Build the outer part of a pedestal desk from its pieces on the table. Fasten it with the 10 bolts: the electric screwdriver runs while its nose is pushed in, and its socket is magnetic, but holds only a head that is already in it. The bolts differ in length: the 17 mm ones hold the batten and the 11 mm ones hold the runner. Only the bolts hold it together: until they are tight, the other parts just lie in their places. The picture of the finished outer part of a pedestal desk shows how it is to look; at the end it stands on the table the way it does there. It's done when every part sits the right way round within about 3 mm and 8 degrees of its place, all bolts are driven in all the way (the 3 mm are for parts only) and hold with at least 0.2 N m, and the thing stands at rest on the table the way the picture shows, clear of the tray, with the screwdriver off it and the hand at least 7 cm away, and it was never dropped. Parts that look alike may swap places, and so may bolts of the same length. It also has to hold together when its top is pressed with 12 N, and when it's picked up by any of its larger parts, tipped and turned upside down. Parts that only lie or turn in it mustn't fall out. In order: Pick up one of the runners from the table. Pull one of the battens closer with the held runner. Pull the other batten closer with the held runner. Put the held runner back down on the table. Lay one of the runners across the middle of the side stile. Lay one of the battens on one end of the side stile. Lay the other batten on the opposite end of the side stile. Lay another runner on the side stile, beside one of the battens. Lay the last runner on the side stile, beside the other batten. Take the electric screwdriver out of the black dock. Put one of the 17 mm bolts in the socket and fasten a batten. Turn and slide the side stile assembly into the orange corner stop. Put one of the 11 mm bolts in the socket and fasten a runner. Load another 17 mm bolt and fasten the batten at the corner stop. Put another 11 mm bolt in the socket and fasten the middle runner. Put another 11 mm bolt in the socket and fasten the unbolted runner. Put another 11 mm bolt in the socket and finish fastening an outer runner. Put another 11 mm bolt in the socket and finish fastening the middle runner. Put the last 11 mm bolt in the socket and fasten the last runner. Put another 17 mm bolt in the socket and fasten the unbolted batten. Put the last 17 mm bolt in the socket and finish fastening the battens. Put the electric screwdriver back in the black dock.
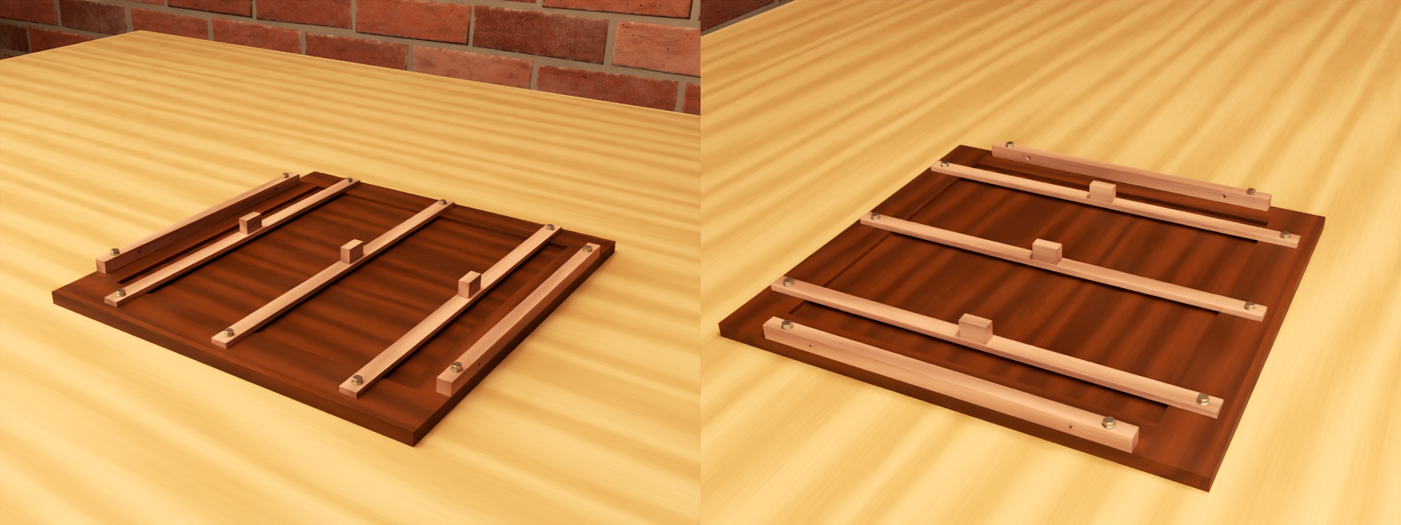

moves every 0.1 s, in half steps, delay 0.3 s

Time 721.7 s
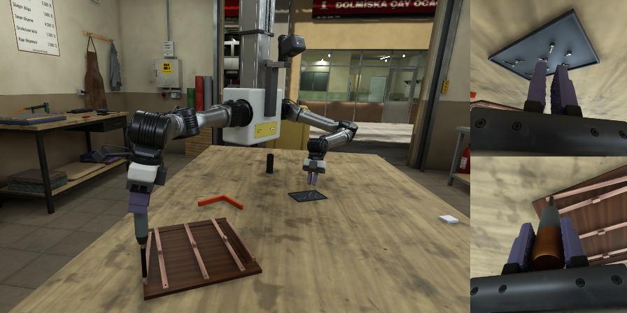C515 R446567390480598495483501599030e456529474 L590605540483593466589500454010e654554614

R501502499500466500500
R501502499500464500500
R501500499500466500500
R500502500500468500500
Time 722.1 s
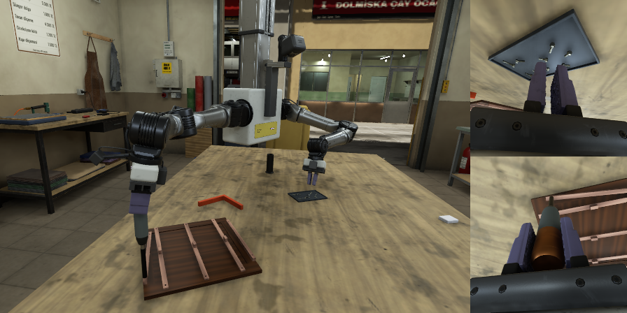C515 R446567390482598491463501593030e453529475 L590605540483593466589500454010e654554614

R500502500500468500500
R503500500500474500500
hold
hold
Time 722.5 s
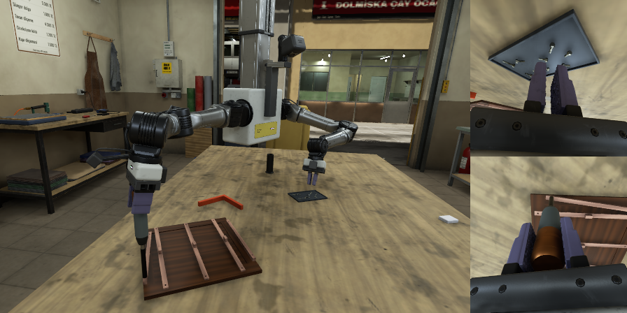C515 R446567389484598487442501582030e450529477 L590605540483593466589500454010e654554614

R500502500500500500500
hold
hold
hold
